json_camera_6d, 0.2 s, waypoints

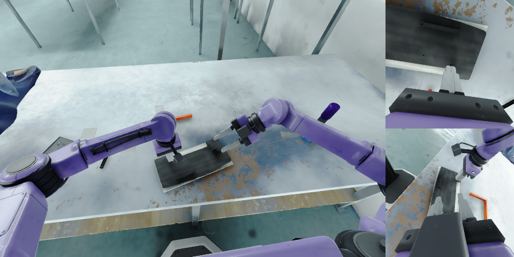R 101 52 609, -77 50 39, -53 -85 3, 39. L -94 119 702, 0 62 78, -92 30 -24, 0. Base. Camera 676, 0 -62 -78
{"right": {"position": [0.101, 0.052, 0.609], "rotation": [-0.342, 0.186, -0.921, -0.532, -0.846, 0.027], "gripper": 0.039}, "left": {"position": [-0.094, 0.119, 0.702], "rotation": [0.381, 0.726, -0.573, -0.925, 0.297, -0.238], "gripper": 0.000}, "base": [0.000, 0.000, 0.000]}

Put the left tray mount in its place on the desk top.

{"right": {"position": [0.101, 0.052, 0.609], "rotation": [-0.341, 0.186, -0.921, -0.532, -0.847, 0.026], "gripper": 0.039}, "left": {"position": [-0.095, 0.124, 0.709], "rotation": [0.380, 0.726, -0.573, -0.925, 0.296, -0.238], "gripper": 0.000}, "base": [0.000, 0.000, 0.000]}
